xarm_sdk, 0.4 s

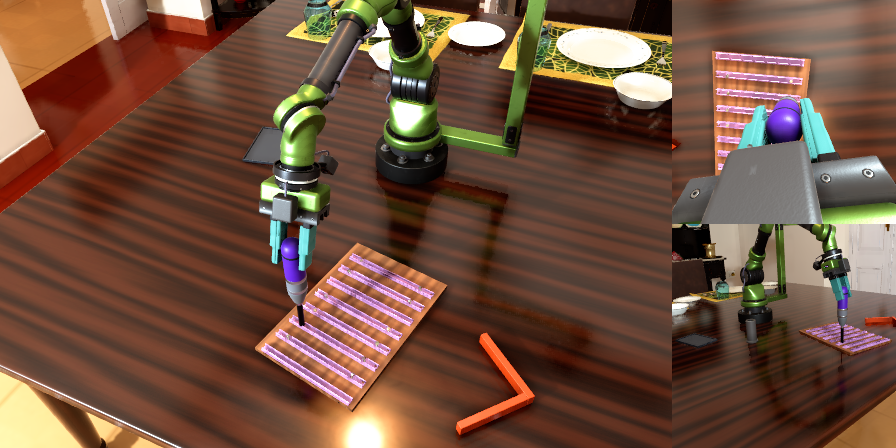R 540 -22 185, 34 2 -94, 5 -100 0, 35. Camera 1064 321 819, -66 -33 -68, -41 91 -4
arm.set_servo_cartesian([539.6, -21.5, 184.7, -180.0, -19.9, 2.9])
arm.set_gripper_position(318)

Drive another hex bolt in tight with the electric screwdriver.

arm.set_servo_cartesian([540.5, -15.2, 189.0, -182.3, -18.5, 3.7])
arm.set_gripper_position(0)
